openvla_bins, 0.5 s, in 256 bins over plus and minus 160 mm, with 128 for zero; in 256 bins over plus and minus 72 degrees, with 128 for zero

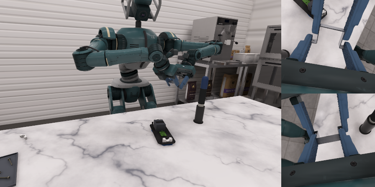R 162 -56 807, 48 54 69, 69 25 -68, 43. L 180 -44 829, -54 81 -25, -69 -25 68, 62. Base. Camera 373, 4 -95 -31

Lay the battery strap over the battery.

128 128 128 128 128 128 77 128 128 128 128 128 128 177 128 128 128
